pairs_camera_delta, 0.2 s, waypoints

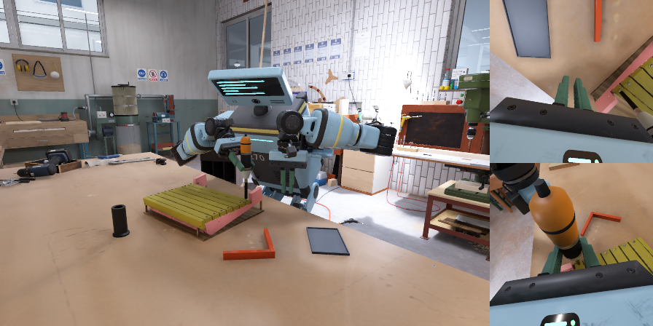R 5 10 916, 51 69 -52, -79 14 -60, 34. L 133 81 867, 0 98 21, -96 -6 28, 11. Base. Camera 1153, 0 -98 -22

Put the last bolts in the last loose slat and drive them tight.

R: position x=+1 y=+0 z=-1 rotation rx=-0.1 ry=-0.2 rz=+0.2 grip=-34 | L: position x=+0 y=+0 z=+0
